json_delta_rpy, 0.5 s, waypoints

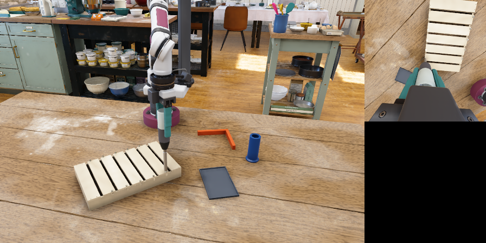R 414 140 958, 2 0 -100, -73 -69 -1, 35. Camera 1113 360 1376, -86 -20 -47, -23 97 0

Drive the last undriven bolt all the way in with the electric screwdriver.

{"arm": {"position": {"x": 0.1, "y": 1.1, "z": -1.2}, "rotation": {"roll": -0.3, "pitch": 0.3, "yaw": 0.0}, "grip": 0.01}}
